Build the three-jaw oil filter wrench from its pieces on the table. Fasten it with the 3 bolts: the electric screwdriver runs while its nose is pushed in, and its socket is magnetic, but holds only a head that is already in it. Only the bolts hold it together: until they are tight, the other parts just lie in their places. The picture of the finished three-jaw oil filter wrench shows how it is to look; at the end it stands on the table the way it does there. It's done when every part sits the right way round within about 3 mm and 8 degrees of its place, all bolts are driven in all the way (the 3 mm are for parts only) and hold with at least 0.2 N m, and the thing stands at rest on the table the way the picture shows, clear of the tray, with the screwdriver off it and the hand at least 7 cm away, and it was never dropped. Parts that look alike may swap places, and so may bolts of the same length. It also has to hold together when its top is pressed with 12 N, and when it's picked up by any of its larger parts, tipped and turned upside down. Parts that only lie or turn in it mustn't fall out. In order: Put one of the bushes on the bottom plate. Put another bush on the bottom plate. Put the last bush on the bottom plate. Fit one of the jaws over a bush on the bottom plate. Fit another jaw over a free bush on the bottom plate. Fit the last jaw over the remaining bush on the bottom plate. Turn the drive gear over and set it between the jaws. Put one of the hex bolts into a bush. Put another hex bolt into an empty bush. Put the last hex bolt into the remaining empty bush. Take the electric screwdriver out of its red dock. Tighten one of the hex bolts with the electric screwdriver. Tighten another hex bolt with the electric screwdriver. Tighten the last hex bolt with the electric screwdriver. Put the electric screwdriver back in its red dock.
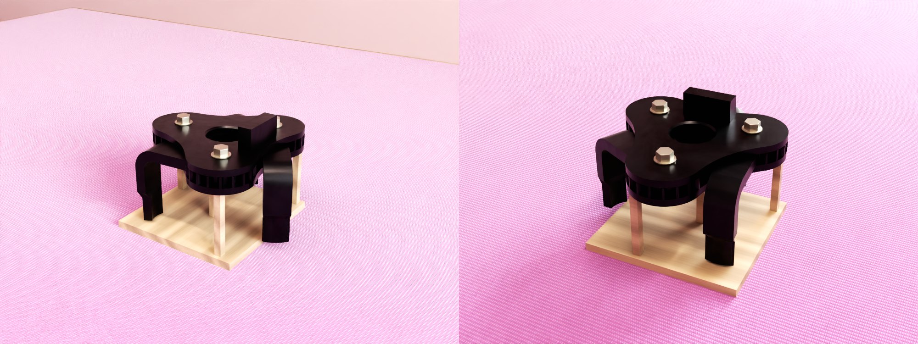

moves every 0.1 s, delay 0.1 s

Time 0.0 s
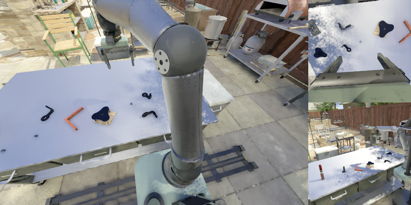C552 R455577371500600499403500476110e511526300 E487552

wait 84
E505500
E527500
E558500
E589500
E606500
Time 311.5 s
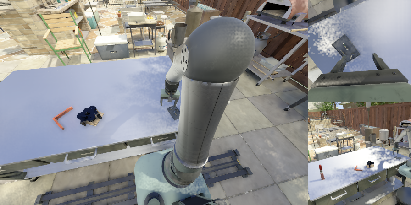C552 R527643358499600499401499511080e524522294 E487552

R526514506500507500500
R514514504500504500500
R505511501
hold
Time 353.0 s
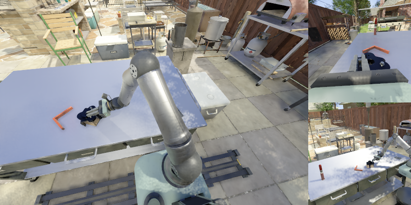C552 R396635334407515466465499594010e491550327 E487552

hold
R500502500
R500503500
R500504500
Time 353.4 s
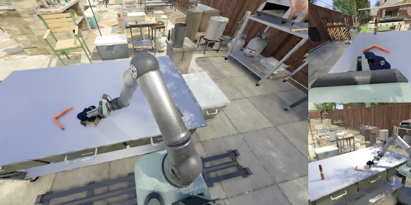C552 R396636334407515466465499594010e490551328 E487552

R500503500
R500503500
R500504501
R500504500
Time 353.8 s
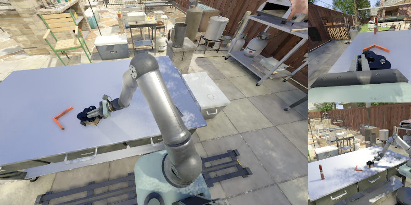C552 R396638334407515466465499594010e490552329 E487552

R500504500
R500503500
R500502500
R500503501
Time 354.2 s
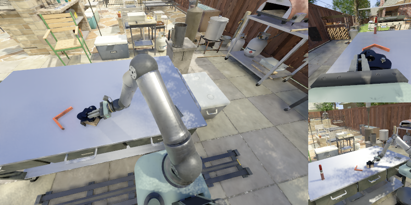C552 R395639334407514466465499594010e490553329 E487552

hold
R500500500500500500500
hold
hold
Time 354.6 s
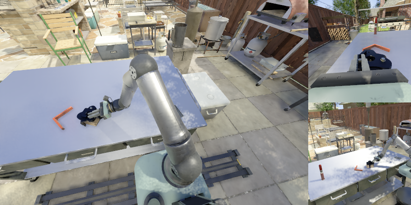C552 R395639334407514466465499594010e490553330 E487552

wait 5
R499501501501500499500
R499502501
R498502502
R497502501
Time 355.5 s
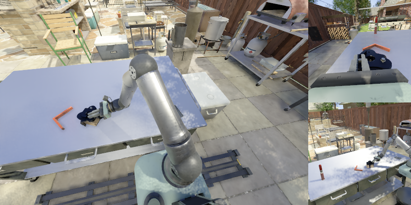C552 R395639334407515465465499594010e489553330 E487552

R497502500
R497501499
R498502498
R499501498
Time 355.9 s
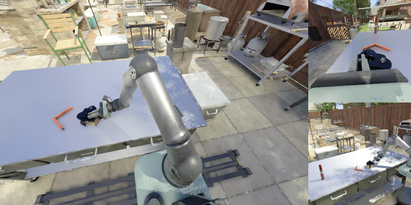C552 R395639334407515466465499594010e489552329 E487552

R500501499
R500502500
R500502501
R499502501
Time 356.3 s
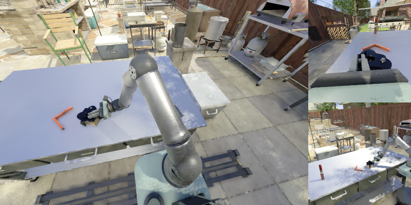C552 R395639334407515466465499594010e489553329 E487552

hold
R498502500
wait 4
Re515505514
R498502500500500500515
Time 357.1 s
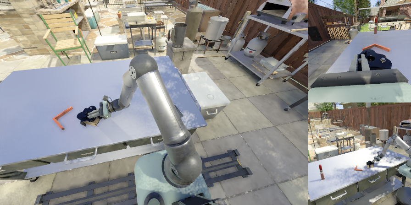C552 R395639334407515466465499594010e492553332 E487552

R499501500500500501505
hold
hold
hold
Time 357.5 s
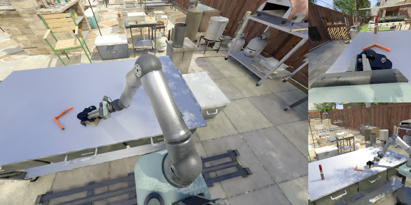C552 R395639334407515466465499594015e493554333 E487552

R500499500
R500497500
R500494500
R501491500
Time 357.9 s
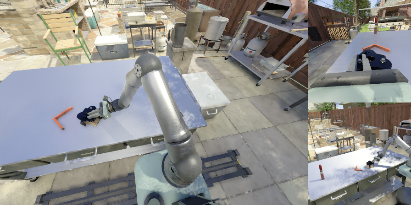C552 R395638334407514466465499594015e494553332 E487552

R501488501
R500487501
R500489500
R500492500
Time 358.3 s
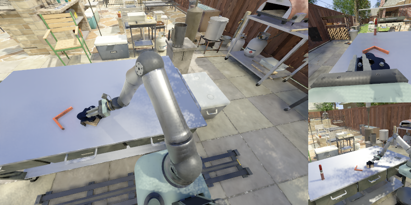C552 R395633334407515466465499594015e495550330 E487552

hold
hold
hold
R500500500
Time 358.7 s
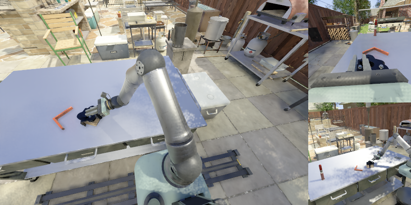C552 R395632334407514466465499594015e496549330 E487552

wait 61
R502499500500500499500
R505497500499501497507
R514496502497501494500
R524495504496502490500
R535498506494503486500
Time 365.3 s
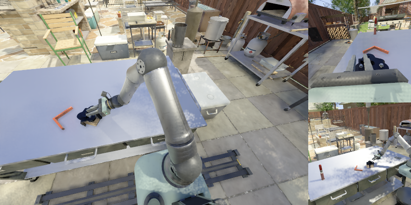C552 R400631335408520466466504594022e500544326 E487552

R544503506492504483500
R549507508492505481500
R550508508492505481500
R551508508492506480500
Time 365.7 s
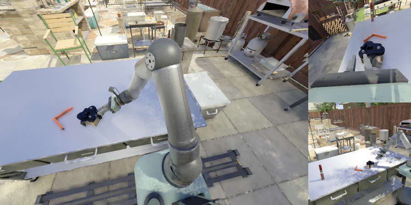C552 R419632338414540469476522595022e508535317 E487552

R551507509492507480500
R551506509493508481500
R552507510493509481500
R552507510494510481500
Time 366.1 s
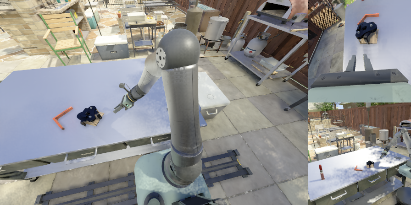C552 R442635342425560473496537593022e515528308 E487552

R554507510495510481500
R555506509495511481500
R555506507496511481500
R554506507497512482500
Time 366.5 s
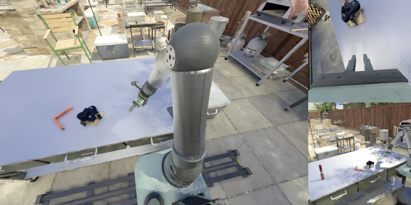C552 R466638346440577479522542588022e519524300 E487552

R554506508497513482500
R554506510497513482500
R554506511498513482500
R554505511500514483500
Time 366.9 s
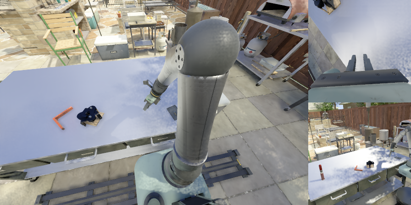C552 R490641350459590485549536579022e522522296 E487552

R554503511501514483500
R554504511501515483500
R554506512502515483500
R552507510502514484500
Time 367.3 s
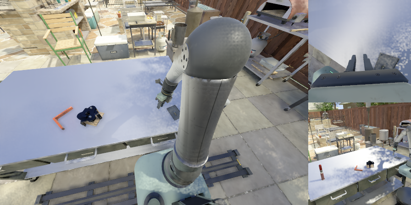C552 R514643355480598493573519566022e524522294 E487552

R548507508503513486500
R537510506503510489500
R524514503502507493500
R512514502501503496500
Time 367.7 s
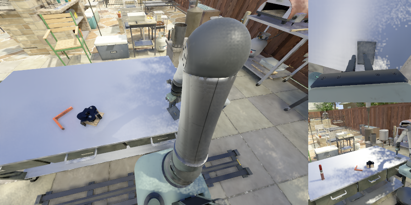C552 R532647358497600499585503552022e523523297 E487552

R504510500
R500506500500500499500
R500503500
hold
